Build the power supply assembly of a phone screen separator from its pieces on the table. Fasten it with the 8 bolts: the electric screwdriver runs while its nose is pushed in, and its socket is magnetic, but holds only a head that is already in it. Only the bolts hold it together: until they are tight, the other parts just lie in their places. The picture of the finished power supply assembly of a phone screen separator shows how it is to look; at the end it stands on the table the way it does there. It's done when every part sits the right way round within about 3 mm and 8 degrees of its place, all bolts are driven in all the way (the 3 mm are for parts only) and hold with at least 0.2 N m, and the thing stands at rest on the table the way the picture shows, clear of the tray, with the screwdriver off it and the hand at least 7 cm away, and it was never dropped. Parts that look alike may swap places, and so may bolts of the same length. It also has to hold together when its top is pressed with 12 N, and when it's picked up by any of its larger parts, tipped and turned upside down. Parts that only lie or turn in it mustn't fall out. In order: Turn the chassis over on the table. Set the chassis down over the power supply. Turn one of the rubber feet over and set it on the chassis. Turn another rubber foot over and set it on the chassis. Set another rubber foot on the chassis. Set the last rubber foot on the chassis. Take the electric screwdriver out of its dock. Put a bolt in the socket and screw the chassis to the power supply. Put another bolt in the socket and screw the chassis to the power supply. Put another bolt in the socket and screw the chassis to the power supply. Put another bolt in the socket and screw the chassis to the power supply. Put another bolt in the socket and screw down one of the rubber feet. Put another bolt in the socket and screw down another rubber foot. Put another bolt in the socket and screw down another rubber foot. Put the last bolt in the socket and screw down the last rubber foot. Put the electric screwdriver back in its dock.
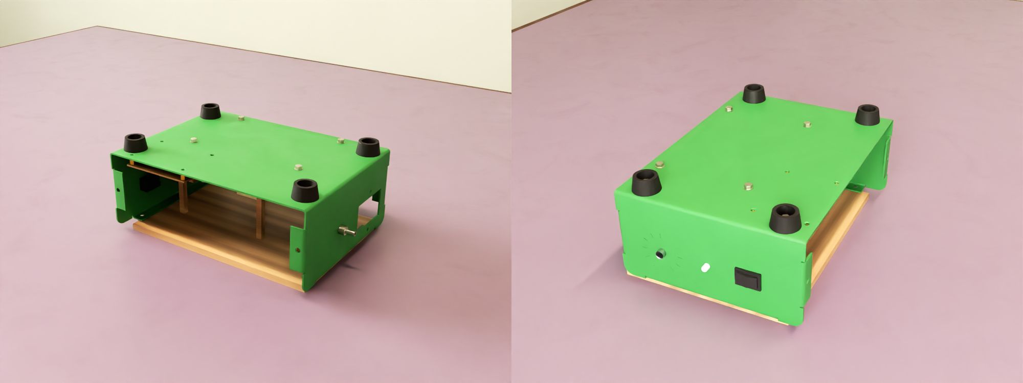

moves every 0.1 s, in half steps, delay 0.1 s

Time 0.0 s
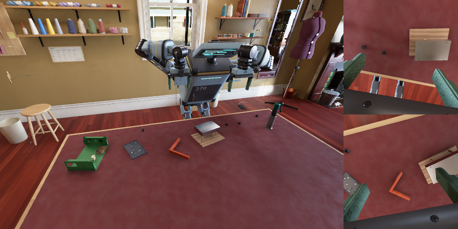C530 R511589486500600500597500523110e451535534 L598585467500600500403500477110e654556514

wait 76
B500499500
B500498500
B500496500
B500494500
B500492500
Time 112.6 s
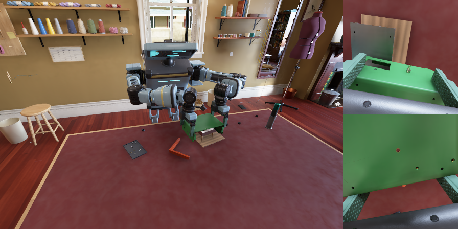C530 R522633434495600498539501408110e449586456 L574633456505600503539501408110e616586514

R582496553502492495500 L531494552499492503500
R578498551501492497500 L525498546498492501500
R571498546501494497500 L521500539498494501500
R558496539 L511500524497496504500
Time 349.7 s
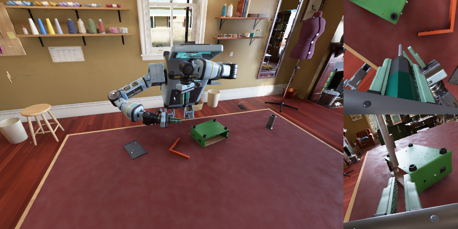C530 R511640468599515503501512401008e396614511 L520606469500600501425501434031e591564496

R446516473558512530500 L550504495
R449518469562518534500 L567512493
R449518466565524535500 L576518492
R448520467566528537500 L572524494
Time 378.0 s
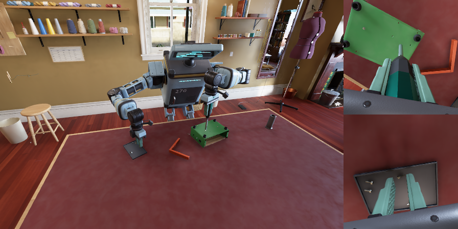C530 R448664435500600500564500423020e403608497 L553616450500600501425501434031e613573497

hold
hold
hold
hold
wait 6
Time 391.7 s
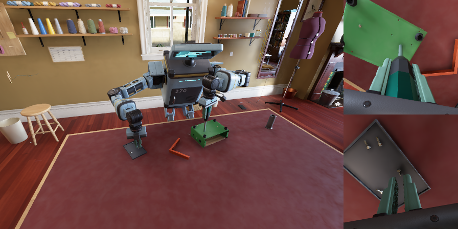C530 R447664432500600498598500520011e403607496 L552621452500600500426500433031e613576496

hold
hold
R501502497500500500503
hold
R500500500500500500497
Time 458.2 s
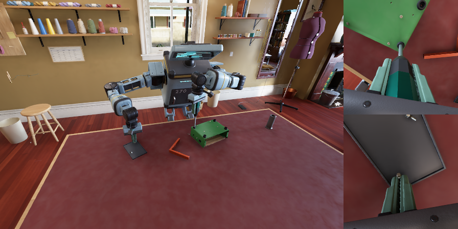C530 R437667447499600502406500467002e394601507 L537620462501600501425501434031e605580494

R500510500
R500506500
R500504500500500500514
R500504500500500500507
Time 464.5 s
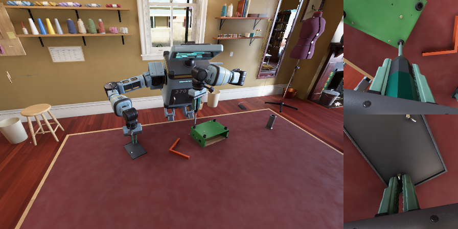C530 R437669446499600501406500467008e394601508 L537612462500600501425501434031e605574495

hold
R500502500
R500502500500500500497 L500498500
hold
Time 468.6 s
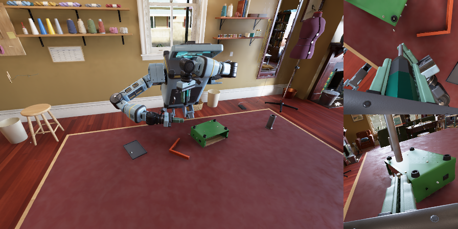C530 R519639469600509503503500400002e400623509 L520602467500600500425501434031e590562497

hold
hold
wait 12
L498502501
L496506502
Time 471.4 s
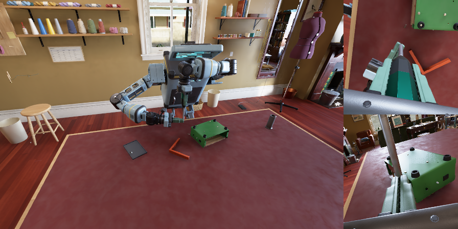C530 R519639469600509503503500400002e400623509 L518607469501600501537501407031e589559498

L500502500498426501500
L499502498498446501500
R500498500499500498507 L499502498498466501500
hold
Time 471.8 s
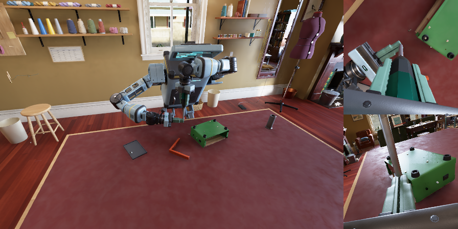C530 R519639469600509502503500400001e400623509 L518608469500600501576500436031e589556499

L500500500
hold
hold
hold
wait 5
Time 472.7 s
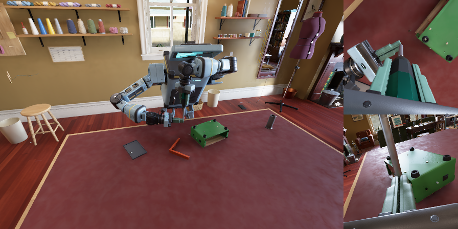C530 R519639469600509502503499400002e400623509 L518607469500600501578500438031e589556499

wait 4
L500500500498502501500
L500500500498518501500
L499500498500536500500
L499500498500556500500
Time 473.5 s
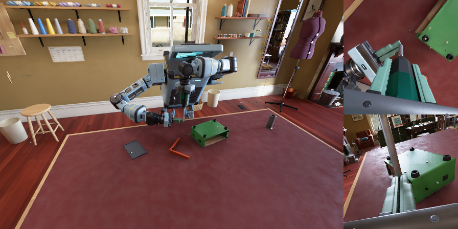C530 R519639469600509502503499400002e400623509 L518607469500600500574500433031e589556499

R500498500502500499507 L499500498498574501500e503508496
L500500500498582501500
L500500500498582501500
L500500500500582500500
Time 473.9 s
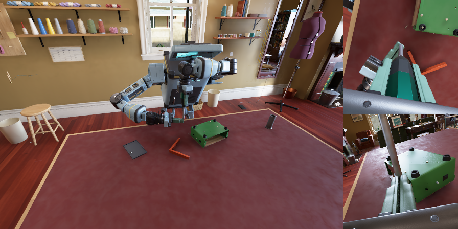C530 R519639469600509502502500400002e400623509 L518607469500600501524501403031e589559498

L500500500500582500500
L500500500498578501500
L500500500499574503500
L502502499500570500500
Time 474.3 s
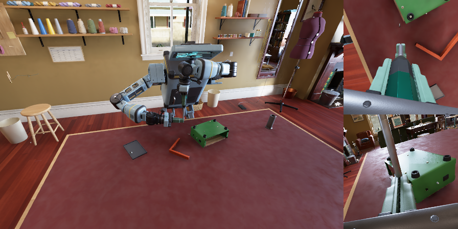C530 R519639469600509502502500400002e400623509 L518608469501600500472501404031e590562497

L499502498500564500500
L499500498500550500500
L500500500500536500500
L500498500498520501500
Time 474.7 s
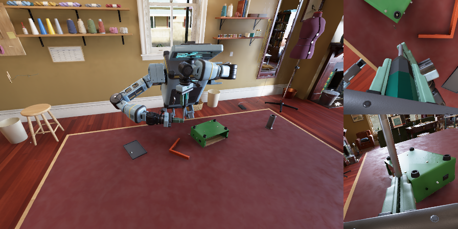C530 R519639469600509502502500400002e400623509 L518608469501600501431501428031e589565496

hold
L500498500
hold
hold
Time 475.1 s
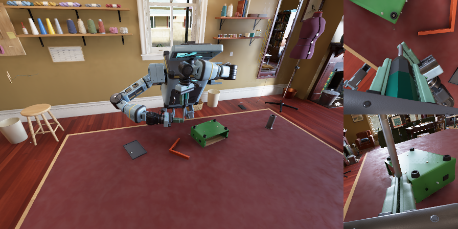C530 R519639469600509502502500400002e400623509 L518608469500600501425501434031e590565496

hold
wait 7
R501500502500500500515
R501500502500500500510
hold
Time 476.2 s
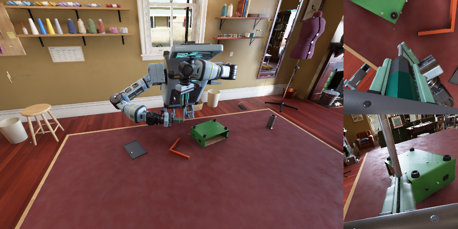C530 R519639469600509502502500400011e400623509 L518608469500600501425501434031e590565496

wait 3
R499500498
R497500499
R487500498498500501500 L500494500
R472500495496498505500 L500490500
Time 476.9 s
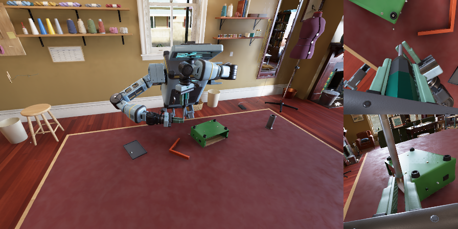C530 R519639469600509502502500400012e400623509 L518608469500600500425500434031e590565496

R453504489490498510500 L502486499
R434512479482498521500 L508486493
R423518467473494533508 L519490480
R415526453464488543500 L532496467
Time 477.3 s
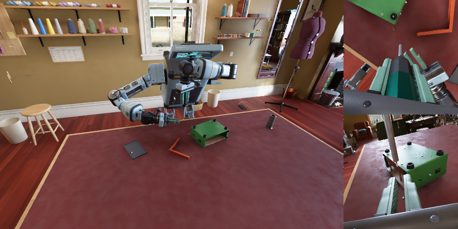C530 R507641466598521503505490401012e394612513 L520605468500600500425500434031e591564496

R410530445461484549500 L548502451
R407530444458480553500 L562508438
R405530443459476554500 L570514432e530508500
R404532441463472557500 L572518431
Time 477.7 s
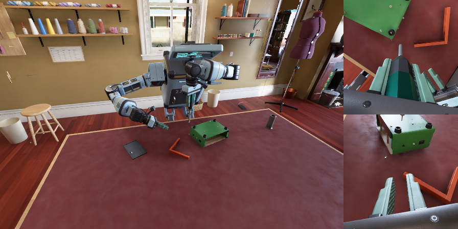C530 R487647454583556503526466410020e393605511 L531607456500600501425501434031e596566496

R404532441465468556500e514496472 L571518434
R402530442469464556500 L569518435
R401528445474462556500 L559516442
R404526446478460555500 L547514456
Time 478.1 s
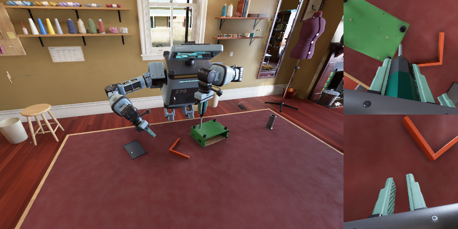C530 R465654441552586502562464430020e397605505 L546611441500600501425500434031e600570495

R405524447483458555500 L529512470
R410528449488458552500 L514508483
R423530456492464543500 L503504494
R443528467495472532500
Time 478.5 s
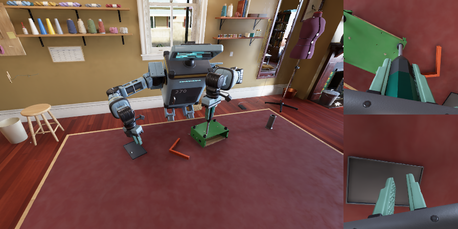C530 R444659429515599501589487457020e402607497 L552614436500600501425500434031e600571495

R463524479496480523500 L500500500
R485518490498490513500
R495512496
R500506500
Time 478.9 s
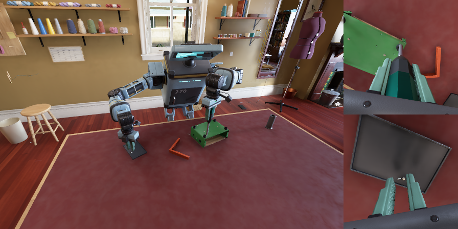C530 R437664425501600500595499467020e404608495 L552614436500600500425500434031e600571495

hold
hold
hold
hold
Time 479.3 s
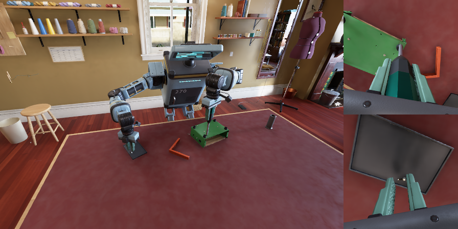C530 R437664425500600500595500468020e404609495 L552614436500600500425500434031e600571495

hold
hold
hold
hold
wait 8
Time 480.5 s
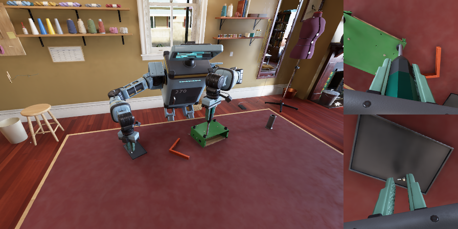C530 R437664425500600500595500468020e404609495 L552614436500600500425500434031e600571495

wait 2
R500504500 L497498504
R500508500 L495498507
R500512500 L493500508
R500516500 L491500509
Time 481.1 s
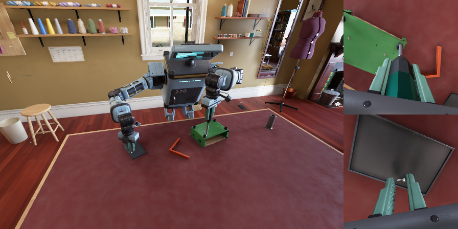C530 R437665425500600500595500468020e404609495 L552614436500600500425500434031e600571495

R500516500 L493502508
R500512500 L495504507
R500508500 L497506504
R500506500 L498506501
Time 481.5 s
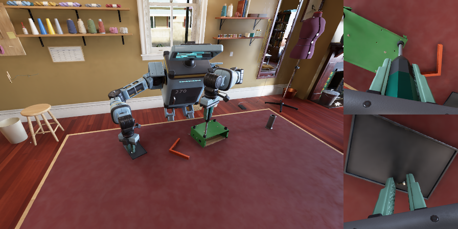C530 R437668425500600500595500468020e404610495 L550615438500600500425500434031e601572495

L499506498
R500508500500500500497 L499504498
L499504498
hold
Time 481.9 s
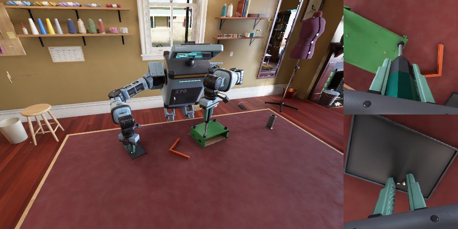C530 R437668425500600499595500467020e405610495 L550616438500600500425500434031e601573494

L498502501
R503506501502498499497
hold
R504506500501500497497
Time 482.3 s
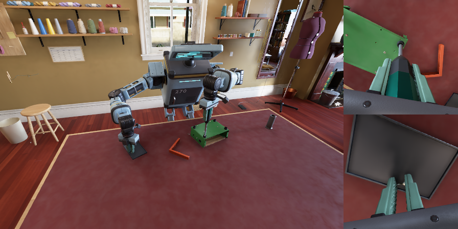C530 R437668425499600500595501468015e405610495 L550617438500600500425500434031e601573494

hold
R506508499499498498497
hold
R506508499501500497497
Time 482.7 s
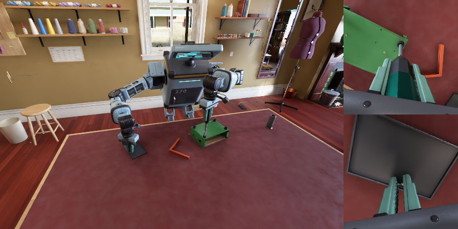C530 R436668425499600500595501468010e404610495 L550617438500600500425500434031e601573494

hold
R503508501501498497497
R503508501
hold
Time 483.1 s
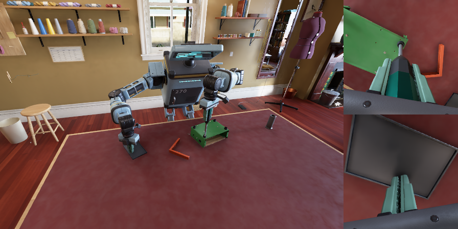C530 R437668425500600499595500468003e405610495 L550617438500600500425500434031e601573494

hold
L499500498
R501510502501500502507
L497502499
R501510502502500499500 L497504499
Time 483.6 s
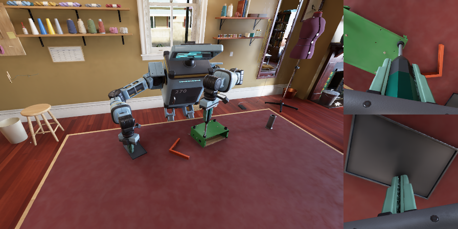C530 R437668425499600499595501468003e405610495 L550617438500600500425500434031e601573494

L499504498
L499504498
L500504500
L500504500
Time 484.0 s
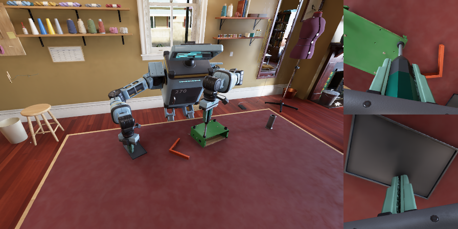C530 R437668425500600499595500468003e404610495 L550618438500600500425500434031e601573494

R500500500500500500500 L499498498
hold
hold
hold
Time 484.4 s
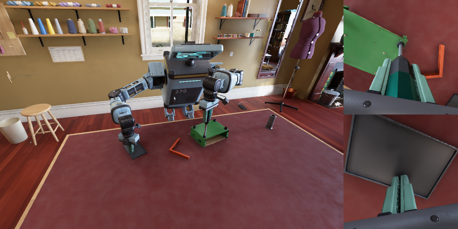C530 R437668425500600499595500468003e404610495 L550618438500600501425501434031e601573494

hold
hold
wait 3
L501500502
hold
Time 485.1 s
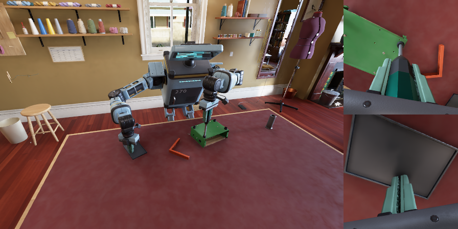C530 R437668425500600499595500468003e404610495 L549618438500600500425500434031e601573494

L502502499
L504502498
hold
L504502503
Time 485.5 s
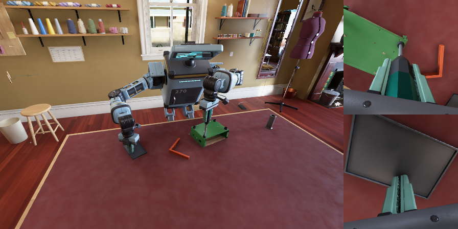C530 R437668425500600499595500468003e404610495 L550618438500600500425500434031e601573494

L502502504
L499500503
L497500504
L496500502
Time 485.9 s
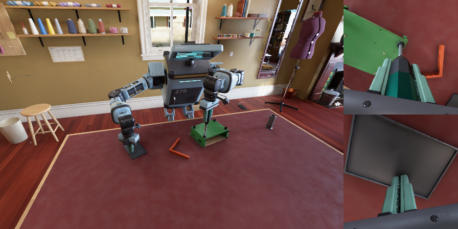C530 R437668425500600499595500468003e404610495 L550618438500600500425500434031e602573494

L497500499
L498500496
L501500497
hold
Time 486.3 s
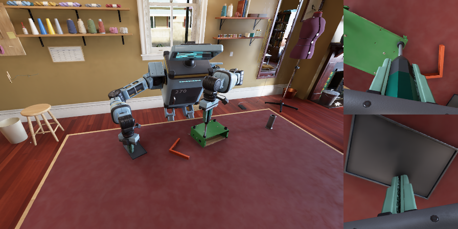C530 R437668425500600499595500468003e404610495 L550619438501600501425501434031e601573494

L502500499
L503500501
L501500502
hold
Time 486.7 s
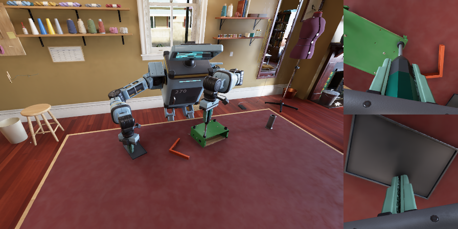C530 R437668425500600499595500468003e404610495 L550619438500600500425500434031e602574494

hold
hold
hold
L500500500
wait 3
Le497522495
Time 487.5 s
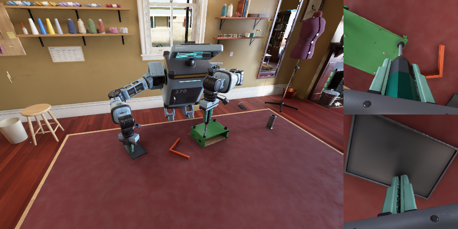C530 R437668425500600499595500468003e404610495 L550619438500600500425500434031e602574494

hold
hold
hold
hold
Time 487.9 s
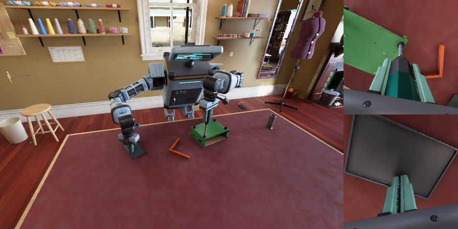C530 R437668425500600499595500468003e404611495 L550619438500600500425500434031e601576494

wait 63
L500502500
L500506500
L500508500
L500510500
hold
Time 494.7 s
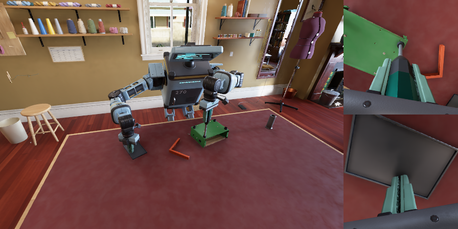C530 R437668425500600499595500468003e404611495 L550619438500600500425500434031e601577494

hold
hold
L500508500
hold
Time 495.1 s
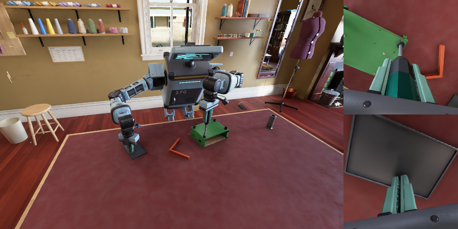C530 R437668425500600499595500468003e404611495 L550619438500600500425500434031e602577494

hold
hold
hold
hold
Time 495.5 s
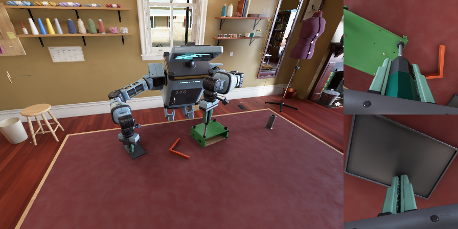C530 R437668425500600499595500468003e404611495 L550619438500600500425500434031e602577494

hold
hold
Le499512498
hold
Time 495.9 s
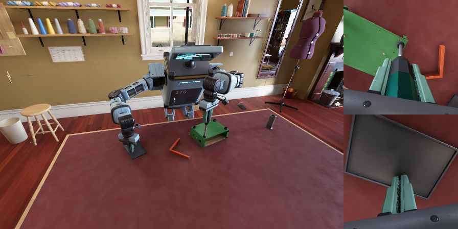C530 R437668425500600499595500468003e404611495 L550619438500600500425500434031e602577494

R504500498 L500506500
R506500494
R511502496
R513500495 L500508500
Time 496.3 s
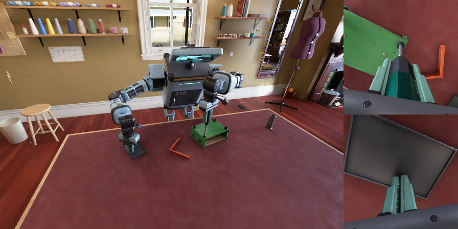C530 R438668425500600499595500468003e404613495 L550619438500600500425500434031e602578494

R515500494
R516502491
R517502493
R515500494
